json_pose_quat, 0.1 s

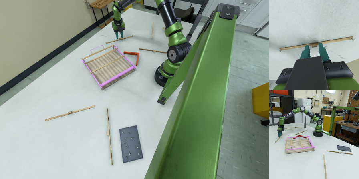R 533 -204 35, 16 -13 -98, 60 80 0, 32. Camera 12 444 528, 23 -41 -88, -87 -49 0
{"arm": {"position": [0.533, -0.204, 0.035], "rotation": [0.098, 0.312, 0.944, -0.035], "gripper": 0.032}}

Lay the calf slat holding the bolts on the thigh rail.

{"arm": {"position": [0.535, -0.205, 0.027]}}
